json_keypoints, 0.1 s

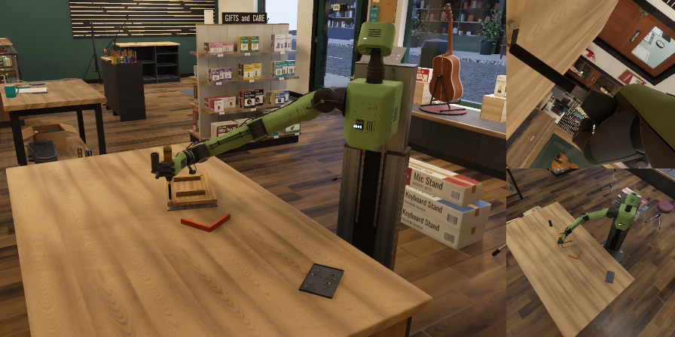R 557 -674 164, 68 -73 -4, 73 68 -4, 0, tips 35 64 102, 20 38 67, 5 36 67, -10 34 61. Base. Camera 1730 435 750, -82 -46 -34, -50 87 1
{"arm": {"points": [475.0, -586.7, 168.7, 549.6, -681.1, 164.2, 564.2, -667.4, 163.4], "thumb": [35.2, 64.1, 102.4], "index": [19.7, 37.8, 67.5], "middle": [5.5, 36.3, 67.5], "ring": [-9.5, 33.9, 61.4]}, "base": [0.0, 0.0, 0.000]}

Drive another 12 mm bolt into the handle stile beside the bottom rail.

{"arm": {"points": [475.7, -586.4, 166.4, 549.4, -681.5, 161.8, 564.1, -667.9, 161.0], "thumb": [34.7, 65.4, 101.7], "index": [20.9, 46.5, 57.4], "middle": [5.3, 44.4, 59.6], "ring": [-10.1, 41.5, 54.2]}}
